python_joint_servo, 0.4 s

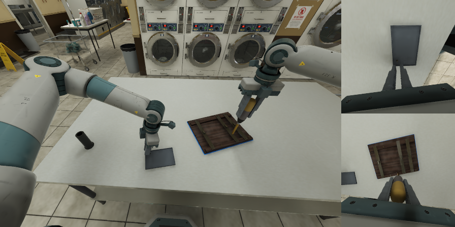R joints 99 54 -88 112 -82 96 58, 553 -303 224, 0 1 -100, -1 -100 -1, 35. L joints 96 25 -115 121 -92 80 25, 450 139 46, -8 23 -97, -94 -33 0, 14. Torso joints 647. Base. Camera 138 2 615, 72 4 -70, 5 -100 0
right.servo_j([1.721, 0.949, -1.540, 1.948, -1.431, 1.673, 1.013])
right.gripper.move(0.035)
left.servo_j([1.677, 0.436, -2.014, 2.120, -1.597, 1.400, 0.431])
left.gripper.move(0.014)
torso.move(0.647)
base.move(0.000, 0.000, 0.000)

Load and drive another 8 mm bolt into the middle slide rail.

right.servo_j([1.678, 1.045, -1.553, 1.967, -1.481, 1.650, 0.931])
right.gripper.move(0.025)
left.servo_j([1.659, 0.431, -2.026, 2.111, -1.616, 1.395, 0.435])
torso.move(0.652)
